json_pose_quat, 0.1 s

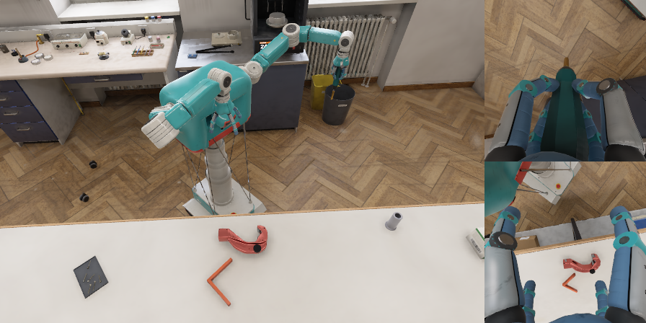R 267 -106 1157, 1 3 -100, 99 -13 1, 126, tips 0 -72 123, 73 0 123, 0 73 123, -73 0 123. L 315 707 1034, 0 0 -100, -21 -98 0, 25, tips 0 20 122, 19 0 123, 0 -19 123, -20 0 123. Base. Camera 988 -673 1930, -50 45 -74, 70 72 -4
{"right": {"position": [0.267, -0.106, 1.157], "rotation": [0.007, -0.753, -0.658, -0.012], "gripper": 0.126, "thumb": [0.000, -0.072, 0.123], "index": [0.073, 0.000, 0.123], "middle": [0.000, 0.073, 0.123], "ring": [-0.073, 0.000, 0.123]}, "left": {"position": [0.315, 0.707, 1.034], "rotation": [0.001, -0.994, 0.105, -0.001], "gripper": 0.025, "thumb": [0.000, 0.020, 0.122], "index": [0.019, 0.000, 0.123], "middle": [0.000, -0.019, 0.123], "ring": [-0.020, 0.000, 0.123]}, "base": [0.000, 0.000, 0.000]}

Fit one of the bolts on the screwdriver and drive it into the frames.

{"right": {"position": [0.268, -0.108, 1.156], "rotation": [0.008, -0.753, -0.658, -0.012]}, "left": {"position": [0.312, 0.705, 1.035], "rotation": [0.002, -0.995, 0.103, -0.002], "gripper": 0.011, "thumb": [0.000, 0.001, 0.112], "index": [-0.009, 0.002, 0.106], "middle": [-0.002, 0.008, 0.108], "ring": [0.009, 0.002, 0.105]}, "base": [-0.040, 0.000, 0.000]}
